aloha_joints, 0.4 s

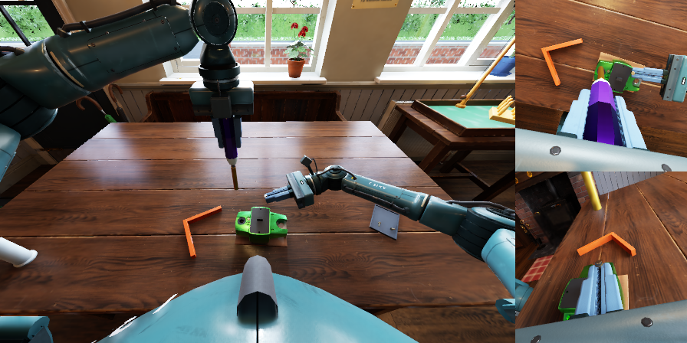R joints 56 42 -78 85 -32 55 -91, 442 -36 116, -17 95 -25, 98 15 -10, 3. L joints 104 23 -82 92 104 -103 72, 444 63 319, 0 -1 -100, 2 -100 1, 28. Torso joints 363. Base. Head 0 43. Camera 112 0 536, 73 0 -68, 0 -100 0
[1.822, 0.405, -1.428, 1.609, 1.809, -1.797, 1.261, 0.25, 0.978, 0.727, -1.367, 1.481, -0.565, 0.961, -1.581, 0.03, 0.363, 0.000, 0.000, 0.000, -0.001, 0.752]

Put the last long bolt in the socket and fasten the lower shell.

[1.825, 0.402, -1.428, 1.606, 1.811, -1.801, 1.264, 0.01, 0.917, 0.491, -1.311, 1.326, -0.491, 1.029, -1.764, 0.00, 0.362, 0.000, 0.000, 0.000, -0.001, 0.751]
